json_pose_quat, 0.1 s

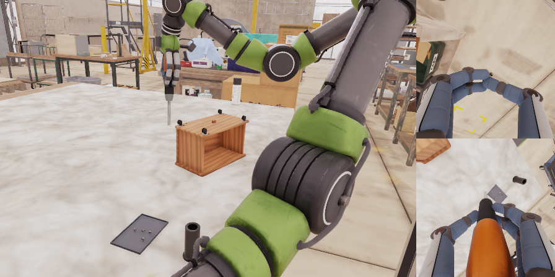R 667 40 395, -15 23 -96, -82 51 25, 18, tips 0 -18 144, 12 19 146, -12 16 146. L 189 782 54, 0 -5 -100, -60 80 -4, 0, tips 0 4 128, 12 -3 130, -12 -4 130. Base. Camera 69 776 565, 48 -80 -35, -85 -53 4
{"right": {"position": [0.667, 0.040, 0.395], "rotation": [0.009, 0.473, -0.870, -0.139], "gripper": 0.018, "thumb": [0.000, -0.018, 0.144], "index": [0.012, 0.019, 0.146], "middle": [-0.012, 0.016, 0.146]}, "left": {"position": [0.189, 0.782, 0.054], "rotation": [0.006, 0.318, -0.948, 0.022], "gripper": 0.000, "thumb": [0.000, 0.004, 0.128], "index": [0.012, -0.003, 0.130], "middle": [-0.012, -0.004, 0.130]}, "base": [0.000, 0.000, 0.000]}

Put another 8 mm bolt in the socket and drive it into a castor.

{"right": {"position": [0.658, 0.072, 0.346], "rotation": [-0.045, 0.463, -0.867, -0.178], "gripper": 0.003, "thumb": [0.000, 0.002, 0.135], "index": [0.012, 0.000, 0.138], "middle": [-0.012, 0.001, 0.140]}, "left": {"position": [0.226, 0.736, 0.059], "rotation": [0.035, 0.398, -0.914, 0.072], "thumb": [0.000, 0.002, 0.126], "index": [0.012, -0.002, 0.129], "middle": [-0.012, -0.002, 0.129]}, "base": [0.000, 0.000, 0.001]}
